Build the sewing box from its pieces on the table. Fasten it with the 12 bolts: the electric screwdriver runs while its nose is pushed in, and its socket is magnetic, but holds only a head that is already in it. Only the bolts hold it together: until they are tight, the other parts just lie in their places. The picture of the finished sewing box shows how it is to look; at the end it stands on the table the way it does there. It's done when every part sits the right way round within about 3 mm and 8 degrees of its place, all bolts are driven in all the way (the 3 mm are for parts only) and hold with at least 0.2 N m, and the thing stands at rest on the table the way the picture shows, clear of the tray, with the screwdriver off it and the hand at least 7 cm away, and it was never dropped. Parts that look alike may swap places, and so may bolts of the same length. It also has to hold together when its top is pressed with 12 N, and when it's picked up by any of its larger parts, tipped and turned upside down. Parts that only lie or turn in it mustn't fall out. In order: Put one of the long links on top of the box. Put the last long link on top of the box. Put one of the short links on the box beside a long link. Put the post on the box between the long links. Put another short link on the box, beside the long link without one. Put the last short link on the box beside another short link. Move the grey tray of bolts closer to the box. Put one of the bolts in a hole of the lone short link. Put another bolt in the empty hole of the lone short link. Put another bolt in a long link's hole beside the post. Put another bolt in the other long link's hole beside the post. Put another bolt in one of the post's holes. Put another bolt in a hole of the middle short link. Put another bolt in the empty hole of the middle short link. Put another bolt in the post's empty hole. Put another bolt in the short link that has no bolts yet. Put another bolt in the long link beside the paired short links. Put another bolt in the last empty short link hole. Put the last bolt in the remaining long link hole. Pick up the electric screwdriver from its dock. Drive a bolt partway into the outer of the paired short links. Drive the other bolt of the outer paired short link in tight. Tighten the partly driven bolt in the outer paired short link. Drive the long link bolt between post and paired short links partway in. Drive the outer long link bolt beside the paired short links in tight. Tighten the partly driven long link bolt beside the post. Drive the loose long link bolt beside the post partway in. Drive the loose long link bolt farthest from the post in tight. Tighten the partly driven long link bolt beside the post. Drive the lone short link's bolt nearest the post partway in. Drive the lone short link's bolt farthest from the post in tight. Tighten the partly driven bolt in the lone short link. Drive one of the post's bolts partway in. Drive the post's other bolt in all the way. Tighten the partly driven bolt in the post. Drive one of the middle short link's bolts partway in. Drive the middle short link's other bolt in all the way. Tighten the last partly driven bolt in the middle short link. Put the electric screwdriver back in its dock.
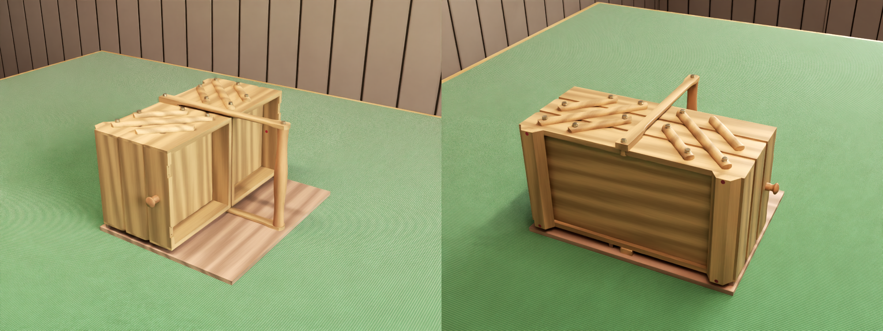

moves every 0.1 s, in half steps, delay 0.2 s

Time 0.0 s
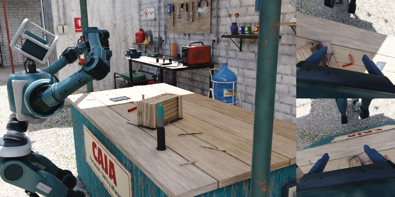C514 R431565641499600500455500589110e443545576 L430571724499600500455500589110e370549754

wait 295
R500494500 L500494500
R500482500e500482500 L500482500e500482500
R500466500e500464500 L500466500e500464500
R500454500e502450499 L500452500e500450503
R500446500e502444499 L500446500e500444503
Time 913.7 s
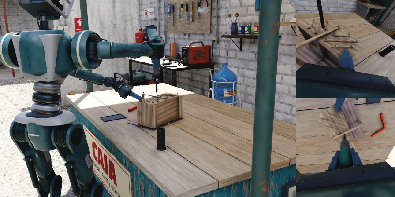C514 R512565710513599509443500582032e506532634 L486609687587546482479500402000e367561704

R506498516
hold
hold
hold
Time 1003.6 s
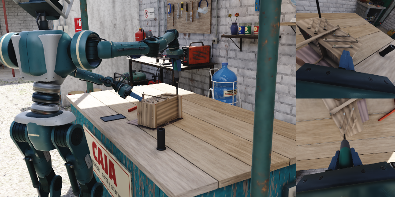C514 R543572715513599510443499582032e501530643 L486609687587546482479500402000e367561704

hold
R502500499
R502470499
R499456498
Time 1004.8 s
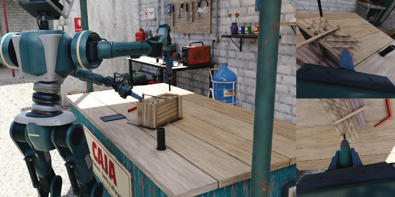C514 R527564709513599510443500582032e506530632 L486609687587546482479500402000e367561704

R489500496
hold
hold
hold
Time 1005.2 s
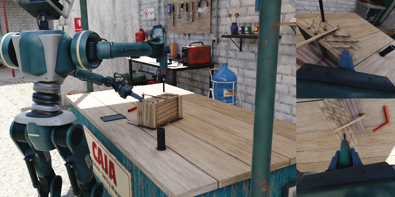C514 R522565707513599509443499582032e507531630 L486609687587546482479500402000e367561704

hold
hold
hold
hold
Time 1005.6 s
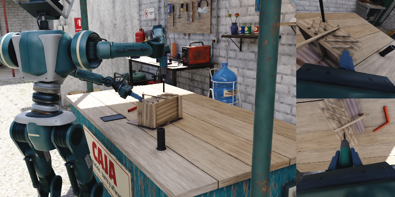C514 R522565707513599510443499582032e507531630 L486609687587546482479500402000e367561704

hold
hold
hold
hold
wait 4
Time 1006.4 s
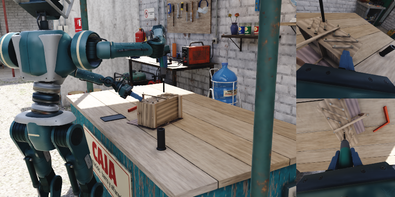C514 R522565707513599510443499582032e507531630 L486609687587546482479500402000e367561704

hold
hold
hold
hold
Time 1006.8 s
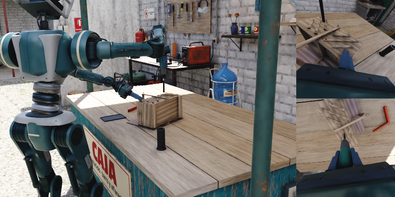C514 R522565707513599510443499582032e507531630 L486609687587546482479500402000e367561704

hold
hold
hold
hold
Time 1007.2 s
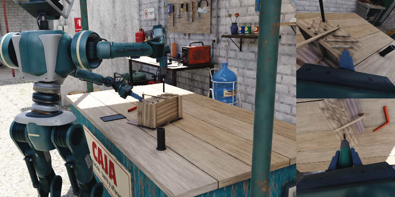C514 R522565707513599510443499582032e507531630 L486609687587546482479500402000e367561704

hold
hold
hold
hold
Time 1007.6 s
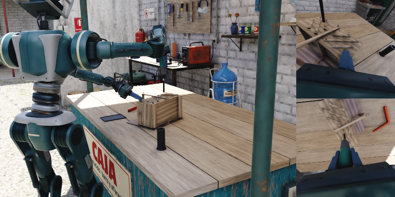C514 R522565707513599510443499582032e507531630 L486609687587546482479500402000e367561704

hold
hold
hold
hold
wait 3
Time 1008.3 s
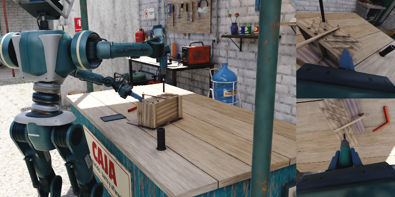C514 R522565707513599510443499582032e507531630 L486609687587546482479500402000e367561704

hold
hold
hold
hold
hold
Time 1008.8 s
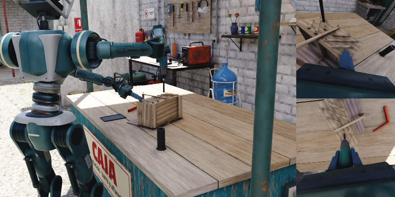C514 R522565707513599510443499582032e507531630 L486609687587546482479500402000e367561704

hold
hold
R497498500500500497500
R489502499501500492500
R477508498501500489500
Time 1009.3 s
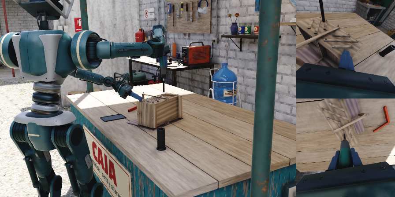C514 R522565707513599510443500582032e507531630 L486609687587546482479500402000e367561704

R473512497501500486500
R473514497501500486500
R479512497501500489500
R486508499499500493500
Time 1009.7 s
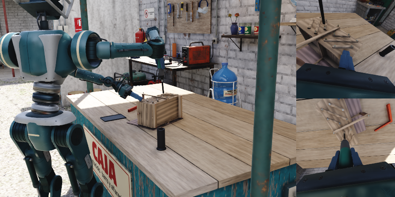C514 R517567707523597510443505582032e507532629 L486609687587546482479500402000e367561704

R493504498
R497504500
hold
R501502502
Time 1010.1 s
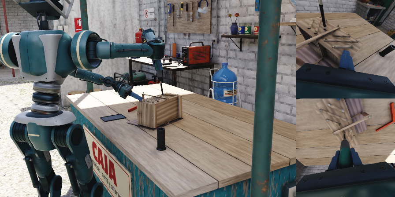C514 R515569707526596510444507582032e507533629 L486609687587546482479500402000e367561704

R503502500
hold
R504502499
R506502498
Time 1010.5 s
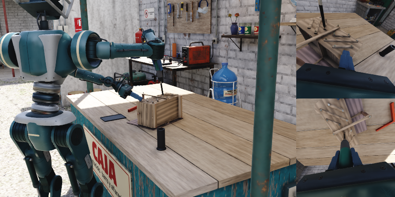C514 R515569707526596510444507582032e507533629 L486609687587546482479500402000e367561704

R506500498
R506500498
R507500499498500501500
R511500501498500504500
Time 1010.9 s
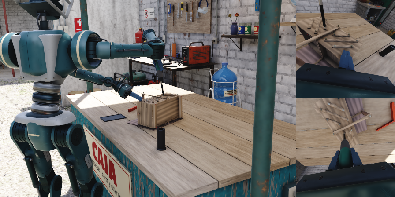C514 R516569707526596510443506582032e507533628 L486609687587546482479500402000e367561704

R511500501498500507500
R511500501498500507500
R511502501498500507500
R511502501499500508500
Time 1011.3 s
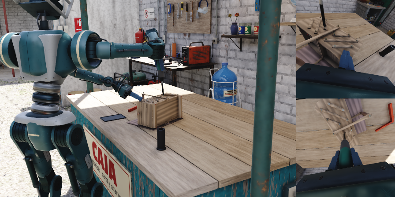C514 R518569707521597510443503582032e507533628 L486609687587546482479500402000e367561704

R511502501499500508500
R510502499499500508500
R506502500
R503502500498500504500
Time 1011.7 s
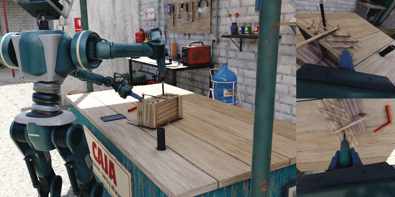C514 R520569707514598510443500582032e507532629 L486609687587546482479500402000e367561704

hold
hold
R500498500
hold
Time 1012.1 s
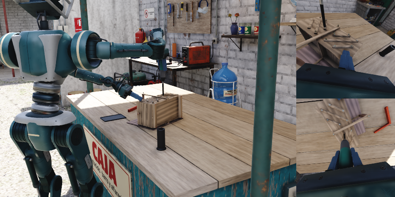C514 R521569707513599510443499582032e507533629 L486609687587546482479500402000e367561704

hold
hold
hold
hold
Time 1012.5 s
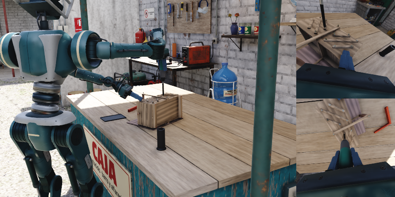C514 R521569707513599510443499582032e507533629 L486609687587546482479500402000e367561704

hold
hold
hold
hold
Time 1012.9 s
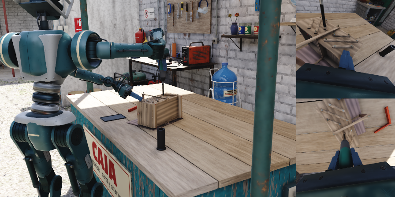C514 R521569707513599510443499582032e507533629 L486609687587546482479500402000e367561704

hold
R500500500
R501500502
R500500503
R497500503
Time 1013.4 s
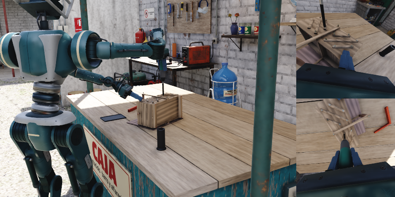C514 R521569707513599510443499582032e507533629 L486609687587546482479500402000e367561704

R497500500
R497500497
hold
R500500497
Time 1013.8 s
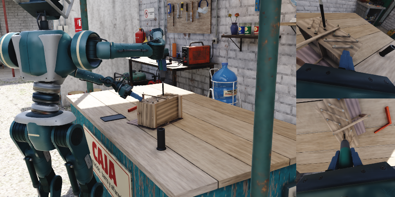C514 R521569707513599509443500582032e507533629 L486609687587546482479500402000e367561704

hold
R503502497
R504502499
R504502502
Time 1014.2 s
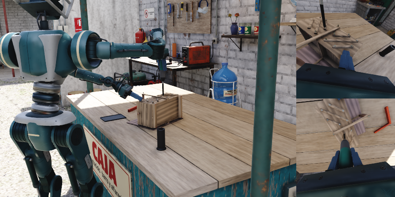C514 R521569707513599510443499582032e507533629 L486609687587546482479500402000e367561704

R503502503
R501502504
R498502501
R497502500
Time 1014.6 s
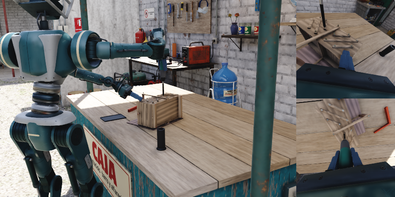C514 R521569707512599509443499582032e507533630 L486609687587546482479500402000e367561704

R499502498
R502500499
hold
hold
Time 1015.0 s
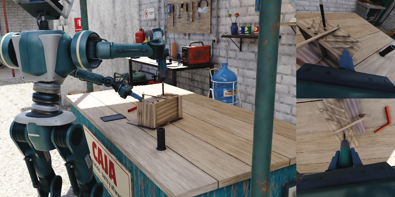C514 R521569707513599509443500582032e507533629 L486609687587546482479500402000e367561704

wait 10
R500502500
R500506500
R499508498
R499510498
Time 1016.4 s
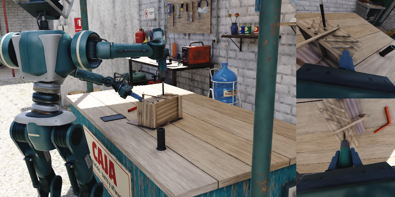C514 R521569707513599510443499582032e507533629 L486609687587546482479500402000e367561704

R500512500
R500514500
R500514500
hold
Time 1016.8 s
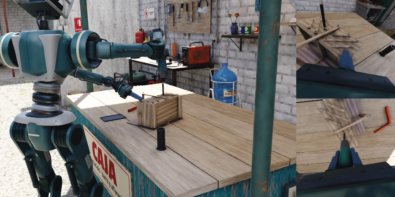C514 R521570707513599510443499582032e507533629 L486609687587546482479500402000e367561704

hold
R502512499
hold
hold
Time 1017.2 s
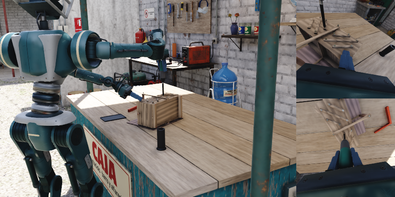C514 R521571707513599510443500582032e507533629 L486609687587546482479500402000e367561704

hold
hold
R500512500
hold
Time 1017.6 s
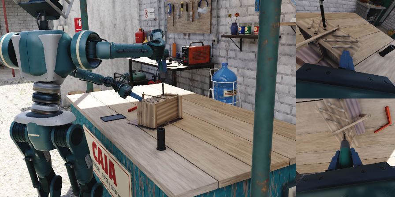C514 R521571707513599510443499582032e507533629 L486609687587546482479500402000e367561704

hold
hold
hold
R503510500
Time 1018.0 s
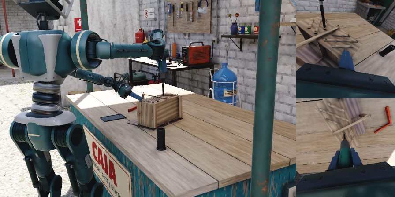C514 R521571707513599510443499582032e507533629 L486609687587546482479500402000e367561704

hold
R500510500
R499502498
R499494498
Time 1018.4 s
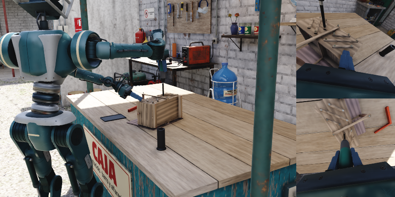C514 R521571707513599510443499582032e507533629 L486609687587546482479500402000e367561704

R502494499
R500498500
hold
hold
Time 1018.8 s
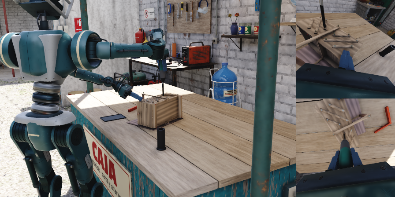C514 R521570707513599510443499582032e507533629 L486609687587546482479500402000e367561704

hold
hold
hold
hold
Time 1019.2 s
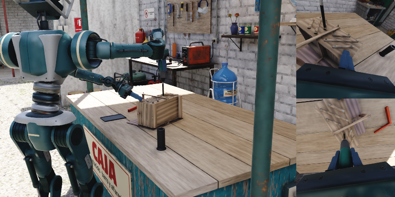C514 R521570707513599510443499582032e507533629 L486609687587546482479500402000e367561704

R499488498
R500472497
R502464499
R504472502
